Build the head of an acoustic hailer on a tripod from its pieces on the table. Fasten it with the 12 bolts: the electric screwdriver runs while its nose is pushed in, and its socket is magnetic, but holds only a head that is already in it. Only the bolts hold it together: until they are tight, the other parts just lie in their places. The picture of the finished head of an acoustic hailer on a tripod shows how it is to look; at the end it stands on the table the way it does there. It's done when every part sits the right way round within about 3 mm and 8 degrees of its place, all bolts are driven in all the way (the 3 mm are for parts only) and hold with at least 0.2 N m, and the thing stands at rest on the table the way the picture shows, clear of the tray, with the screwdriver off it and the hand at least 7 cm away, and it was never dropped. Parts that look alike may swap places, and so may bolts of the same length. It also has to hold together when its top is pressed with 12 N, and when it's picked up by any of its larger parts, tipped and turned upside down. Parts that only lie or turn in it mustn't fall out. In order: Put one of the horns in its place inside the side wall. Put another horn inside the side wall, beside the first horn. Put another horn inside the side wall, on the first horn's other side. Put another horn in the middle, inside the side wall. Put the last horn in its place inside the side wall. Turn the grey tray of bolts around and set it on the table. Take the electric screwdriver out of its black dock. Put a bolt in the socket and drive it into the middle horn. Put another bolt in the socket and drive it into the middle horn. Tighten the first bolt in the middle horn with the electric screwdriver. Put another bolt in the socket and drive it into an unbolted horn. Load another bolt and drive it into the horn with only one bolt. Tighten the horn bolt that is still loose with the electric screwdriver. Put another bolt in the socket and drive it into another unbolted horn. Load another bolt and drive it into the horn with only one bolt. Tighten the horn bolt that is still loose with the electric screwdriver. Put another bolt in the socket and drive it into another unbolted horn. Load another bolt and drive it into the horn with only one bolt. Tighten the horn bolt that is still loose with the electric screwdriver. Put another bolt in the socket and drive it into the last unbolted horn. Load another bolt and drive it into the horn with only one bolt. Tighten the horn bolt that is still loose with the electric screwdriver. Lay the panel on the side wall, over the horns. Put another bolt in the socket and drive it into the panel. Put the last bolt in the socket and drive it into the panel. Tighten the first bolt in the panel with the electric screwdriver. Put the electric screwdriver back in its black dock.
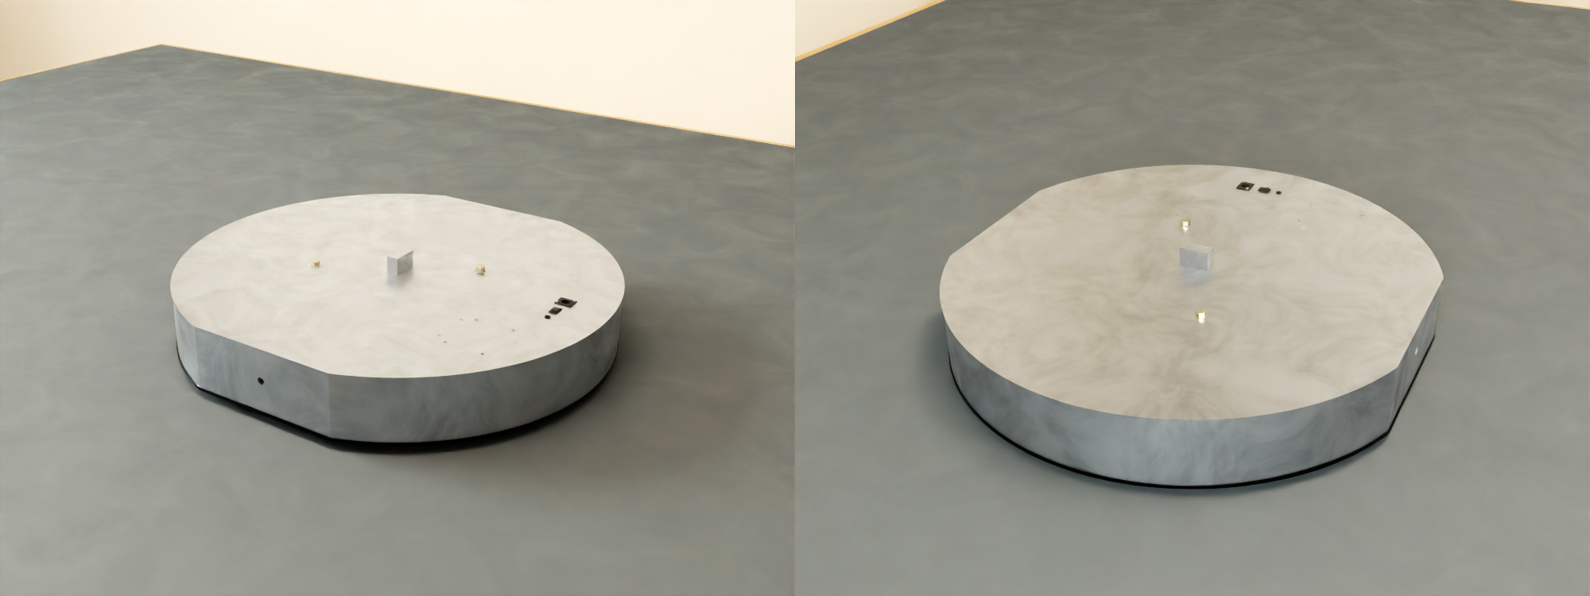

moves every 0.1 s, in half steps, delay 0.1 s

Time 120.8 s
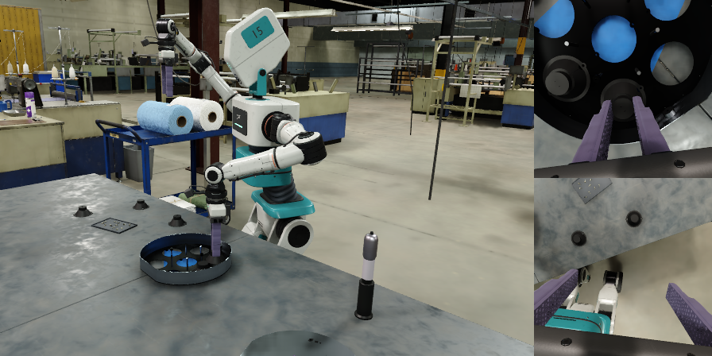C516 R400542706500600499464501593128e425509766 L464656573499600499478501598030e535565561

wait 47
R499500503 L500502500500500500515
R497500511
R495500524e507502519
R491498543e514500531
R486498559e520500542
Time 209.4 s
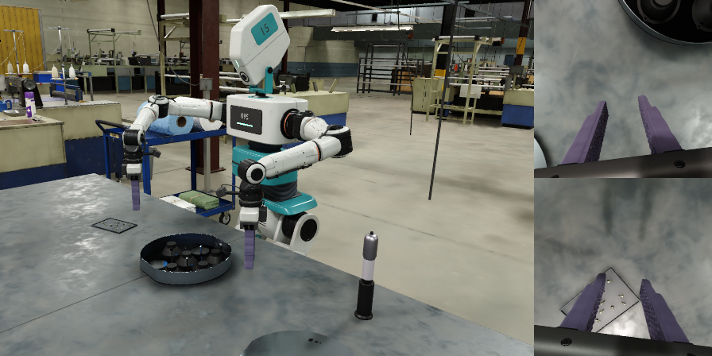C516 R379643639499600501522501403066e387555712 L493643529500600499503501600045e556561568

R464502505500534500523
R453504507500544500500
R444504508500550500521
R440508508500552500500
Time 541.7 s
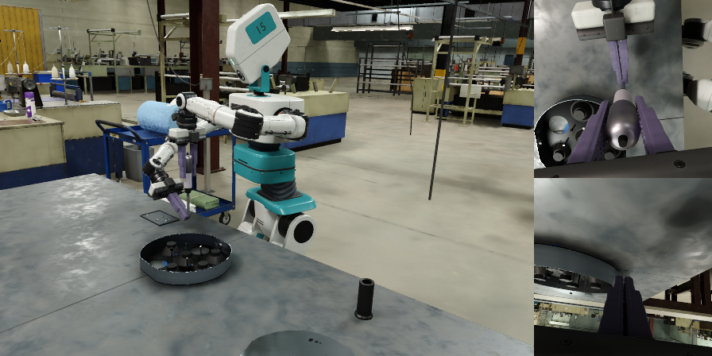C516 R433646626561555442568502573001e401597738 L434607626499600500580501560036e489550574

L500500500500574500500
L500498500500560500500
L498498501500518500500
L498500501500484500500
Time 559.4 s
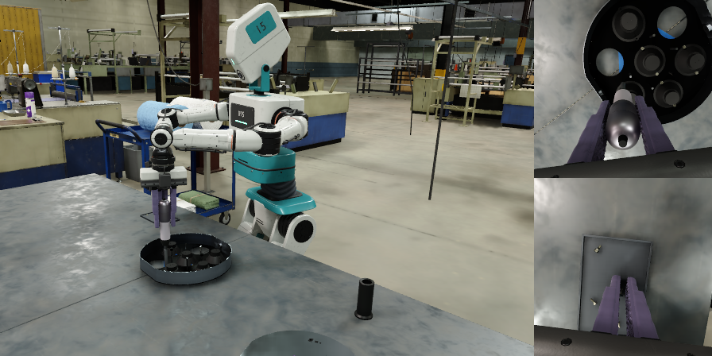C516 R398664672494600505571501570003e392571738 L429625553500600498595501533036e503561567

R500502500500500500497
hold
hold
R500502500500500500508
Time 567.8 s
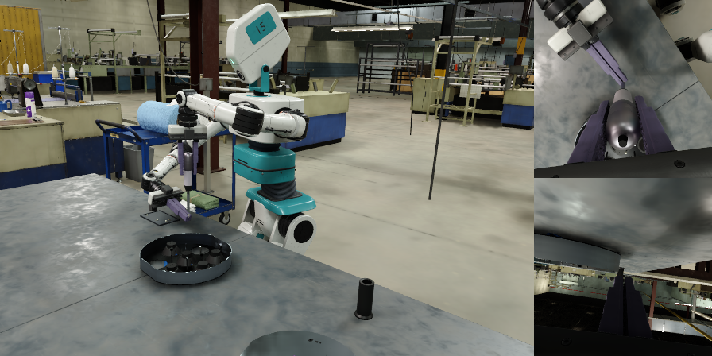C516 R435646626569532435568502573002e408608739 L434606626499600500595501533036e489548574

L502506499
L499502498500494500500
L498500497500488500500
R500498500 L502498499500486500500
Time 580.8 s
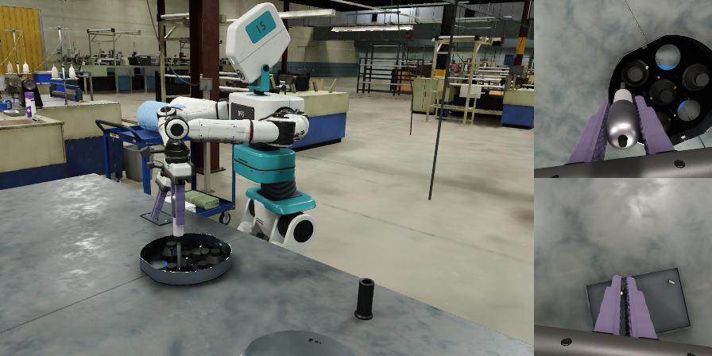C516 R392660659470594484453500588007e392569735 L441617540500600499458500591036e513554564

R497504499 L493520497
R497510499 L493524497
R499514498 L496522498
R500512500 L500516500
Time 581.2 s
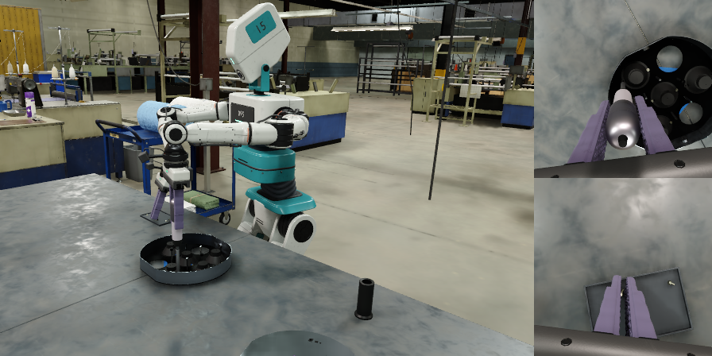C516 R392662659470594484453500588007e392570735 L439621539500600499458500591036e512556564

R500508500 L500510500
R500504500 L500504500
L499502503
L499504503
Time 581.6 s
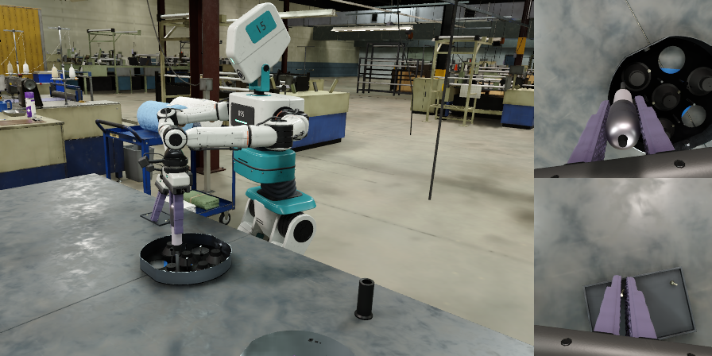C516 R392663659470594484453500588007e392571735 L439623540499600499458500591036e512556564

L500504500
hold
hold
hold
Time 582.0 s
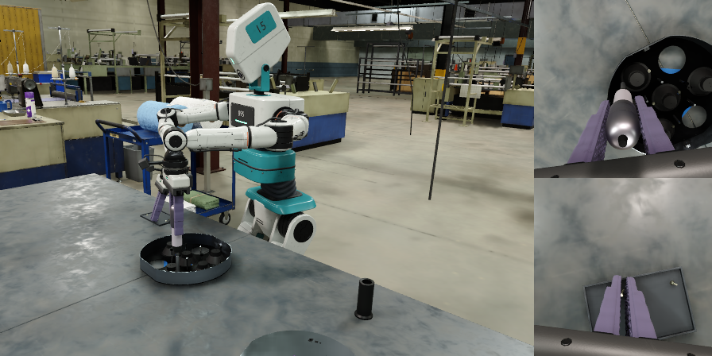C516 R392663659470594484453500588007e392571735 L439624540500600499458500591036e512557564

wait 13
L497498499
L497500499
L499502498
L499502498e498494501
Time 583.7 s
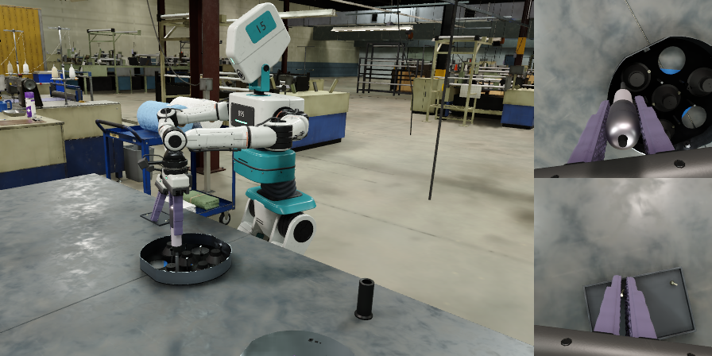C516 R392663659470594484453500588007e392571735 L439624540500600499458500591036e511557564

L499502498
hold
hold
hold
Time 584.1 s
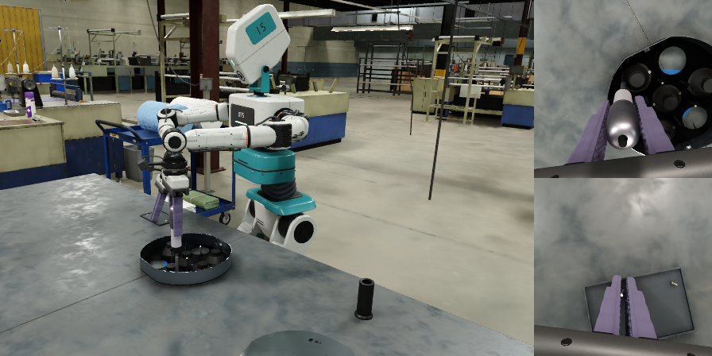C516 R392663659470594484453500588007e392571735 L439625539500600499458500591036e511556564

hold
hold
hold
hold
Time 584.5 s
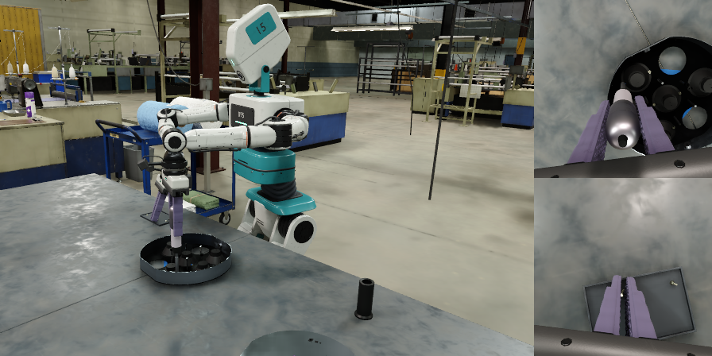C516 R392663659470594484453500588007e392571735 L439625539500600499458500591036e511556564

hold
hold
L501500502
L506500506
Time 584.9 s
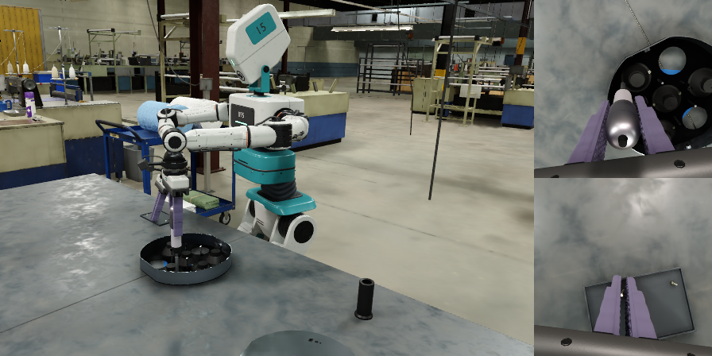C516 R392663659470594484453500588007e392571735 L439625539500600499458500591036e511556564

L506500506
L505500504
L501498502
L497500499
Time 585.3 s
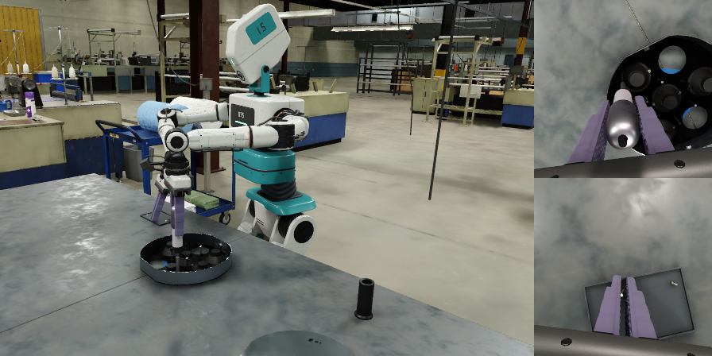C516 R392663659470594484453500588007e392571735 L440625540499600499458501591036e513556564

L496500498
hold
hold
hold
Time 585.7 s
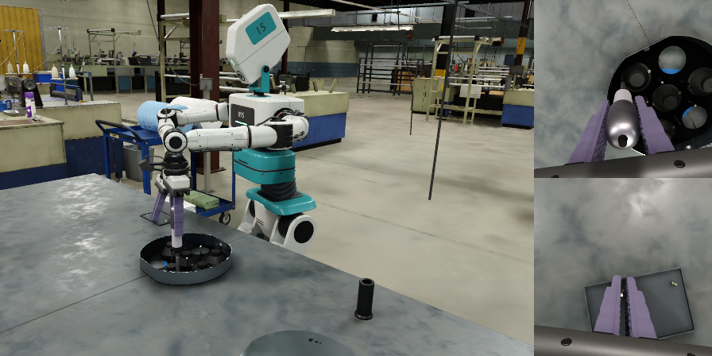C516 R392663659470594484453500588007e392571735 L439625540499600499458500591036e512556564

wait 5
L500502500
L500506500
L500508500
L500510500
hold
hold
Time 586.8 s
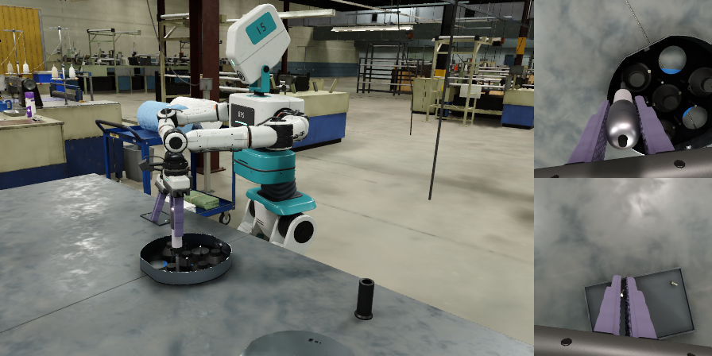C516 R392663659470594484453500588007e392571735 L439626540499600499458501591036e512556564

hold
hold
hold
hold
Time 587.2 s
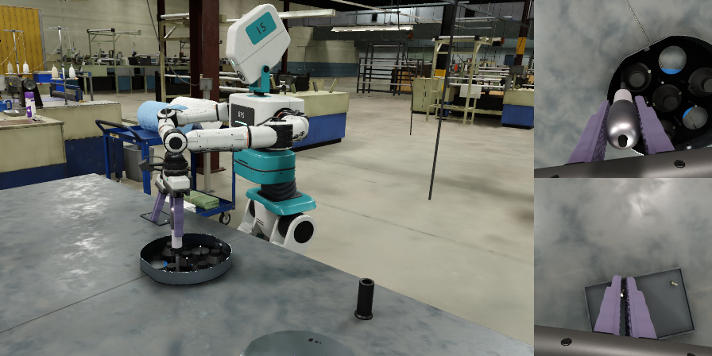C516 R392663659470594484453500588007e392571735 L439626540500600499458501591036e512556564

hold
hold
hold
hold
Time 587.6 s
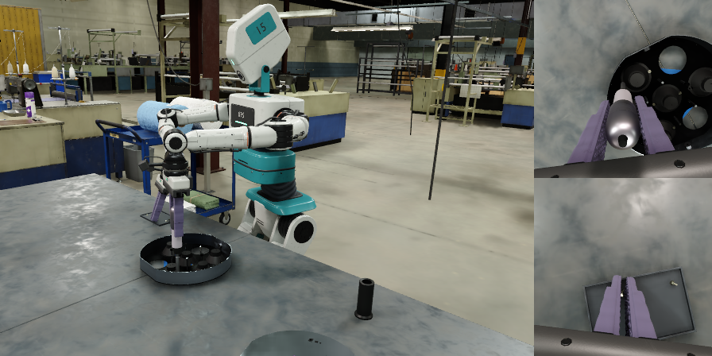C516 R392663659470594484453500588007e392571735 L439626540500600499458501591036e512556564

L500502500
L500500500
hold
L500502500
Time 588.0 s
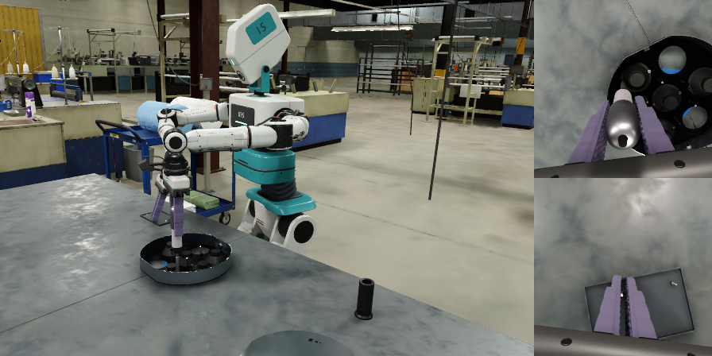C516 R392663659470594484453500588007e392571735 L439625540499600499458501591036e512556564

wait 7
L500504500
L500506500
L499510498
L501510497
hold
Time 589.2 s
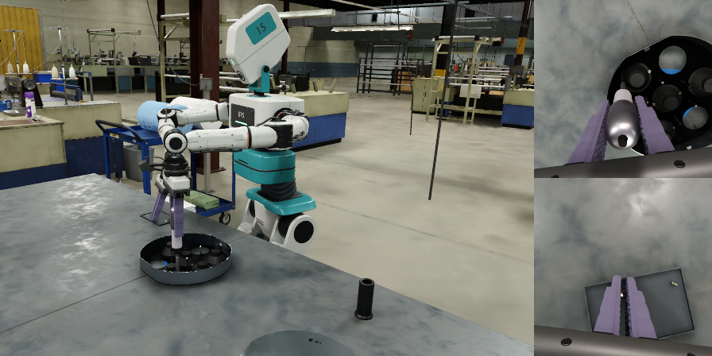C516 R392663659470594484453500588007e392571735 L439626540499600499458500591036e512556564

L500508500
hold
hold
hold
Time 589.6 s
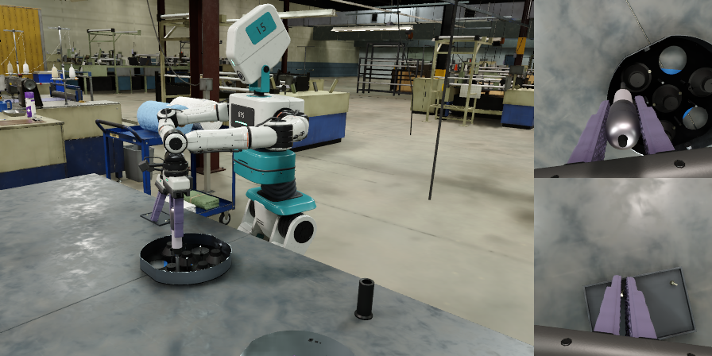C516 R392663659470594484453500588007e392571735 L439626540499600499458501591036e512557564

hold
hold
hold
hold
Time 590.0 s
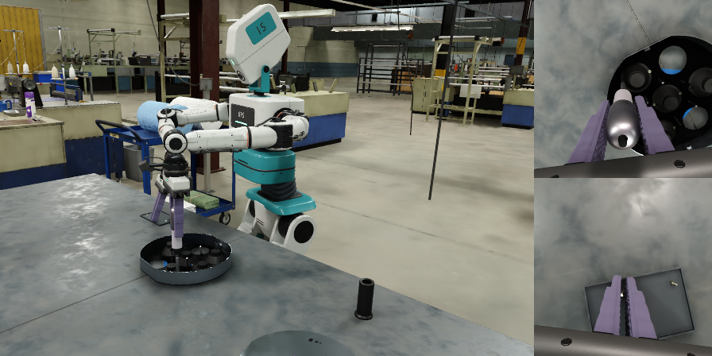C516 R392663659470594484453500588007e392571735 L439626540499600499458501591036e512557564

L500504500
L500500500
L500496500
hold
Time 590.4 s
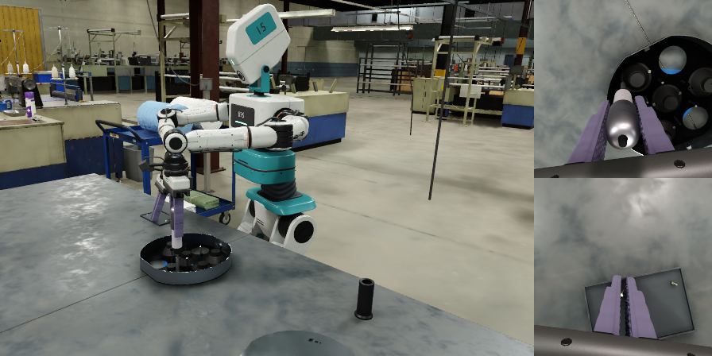C516 R392663659470594484453500588007e392571735 L439626540499600499458501591036e512556564

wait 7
L500502500
L500504500
hold
L500506500
L500508500
L500510500
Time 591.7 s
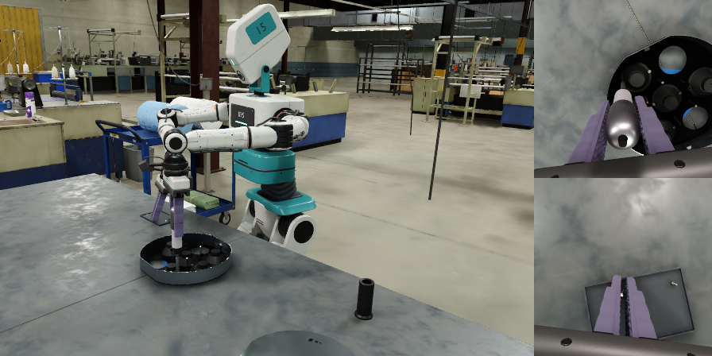C516 R392663659470594484453500588007e392571735 L439626540499600499458501591036e512557564

hold
L502510499
hold
L500510500
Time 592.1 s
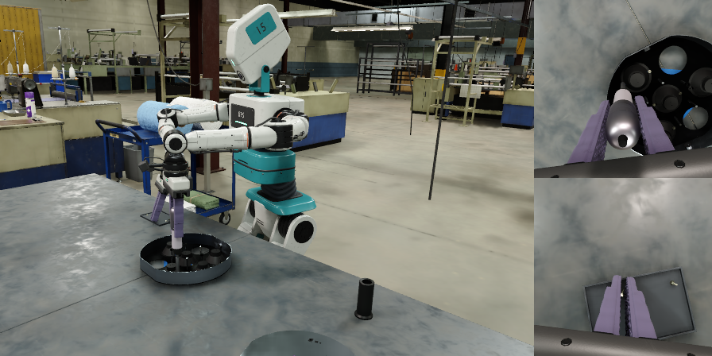C516 R392663659470594484453500588007e392571735 L439626540499600499458500591036e512557564

hold
hold
hold
hold
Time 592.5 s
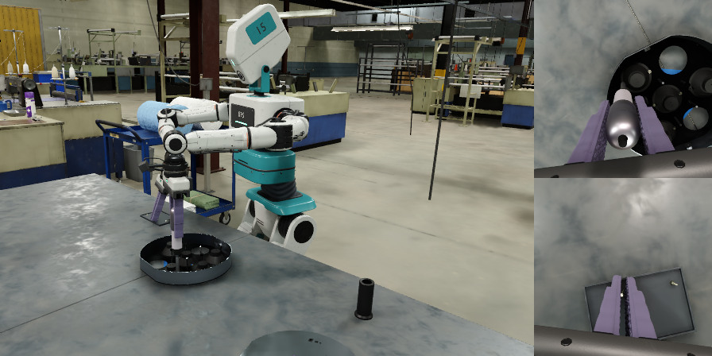C516 R392663659470594484453500588007e392571735 L439626540500600499458501591036e512557564

hold
hold
R500504500500500500497
hold
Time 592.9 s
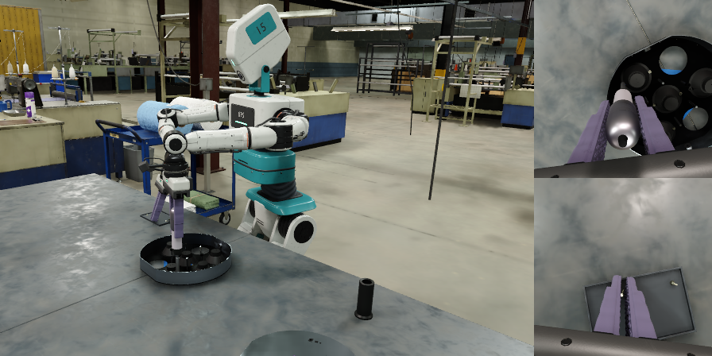C516 R392663659470594484453500588007e392571735 L439626540500600499458501591036e512557564

hold
hold
hold
hold
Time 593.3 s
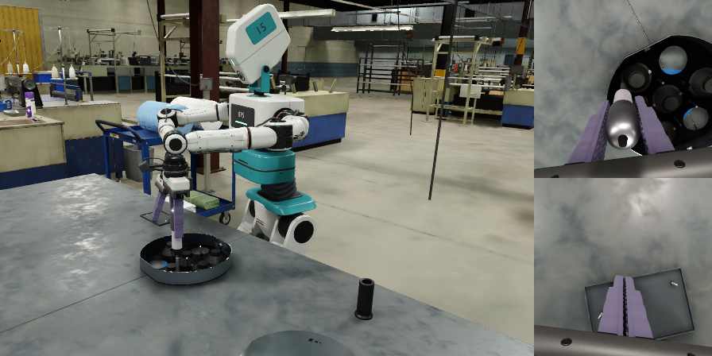C516 R392663659470594484453500588002e392571735 L439626540500600499458501591036e512557564

hold
hold
hold
hold
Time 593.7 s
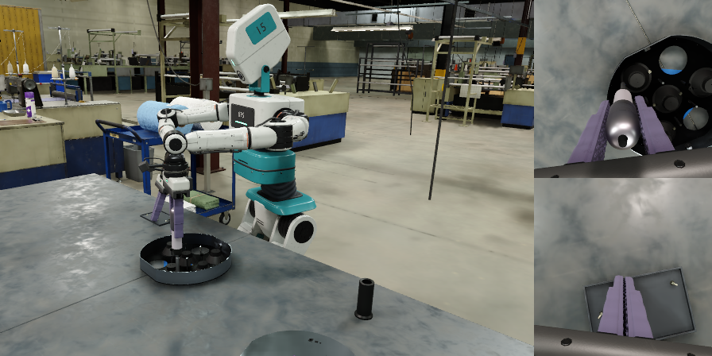C516 R392663659470594484453500588002e392571735 L439626540500600499458501591036e512557564

hold
hold
hold
hold
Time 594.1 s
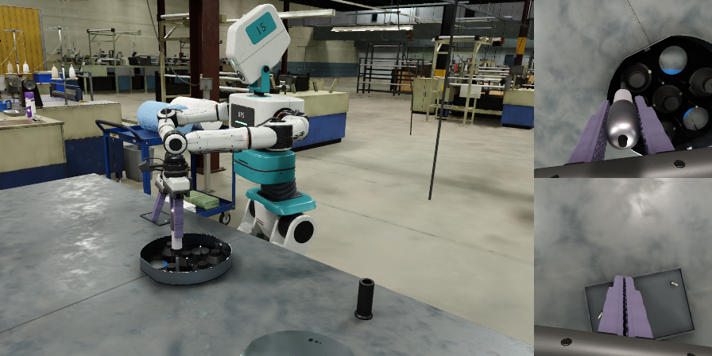C516 R392663659470594484453500588002e392571735 L439626540500600499458501591036e512557564

hold
hold
L500504500
L500498500
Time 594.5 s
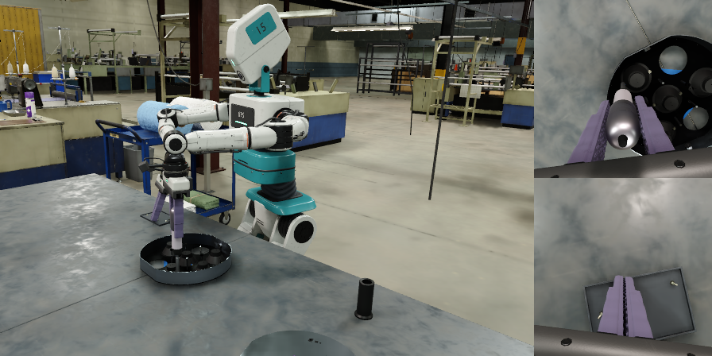C516 R392663659470594484453500588002e392571735 L439626540500600499458501591036e512557564

L501486502
L501468502
L495446508
L484442516
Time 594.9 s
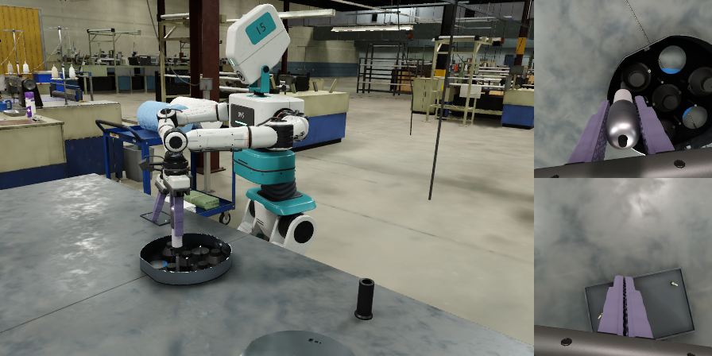C516 R392663659470594484453500588002e392571735 L439620540499600500458500591036e512554564

L472456528
L463470540
L462488546
L464504542
